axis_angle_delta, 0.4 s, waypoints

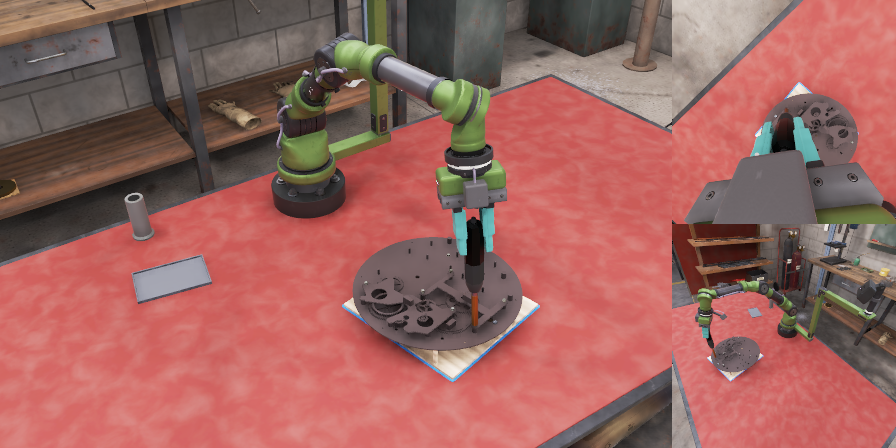R 584 -4 243, 21 -3 -98, -45 -89 -7, 28. Camera 1238 -579 917, -72 37 -59, 50 87 -6

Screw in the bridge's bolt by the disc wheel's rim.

position: 0.1 1.1 0.3; rotation: -0.99 0.04 -0.16 2.9; gripper: 0.0
